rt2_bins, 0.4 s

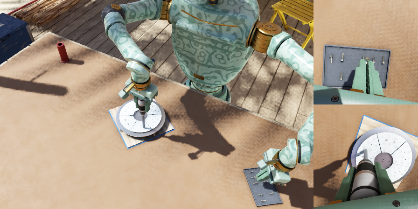R 579 -65 174, 0 0 -100, 1 -100 0, 33. L 565 428 55, 6 -26 -96, -86 -50 8, 2. Base. Camera 1157 340 976, -57 -34 -75, -51 86 0

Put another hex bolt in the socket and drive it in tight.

0 128 129 128 128 128 128 202 110 70 138 74 112 114 243 128 128 128
